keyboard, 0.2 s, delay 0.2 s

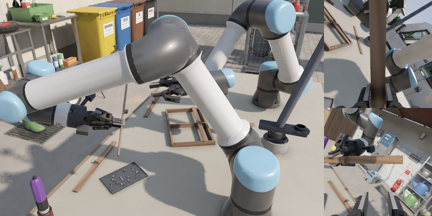R -26 416 933, -98 7 -19, -20 -54 82, 30. L -157 462 770, 96 27 11, 28 -77 -57, 19. Camera 1454, -1 47 88, 100 2 0

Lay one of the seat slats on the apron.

L> d6 r4 w37 q1 l6 x19
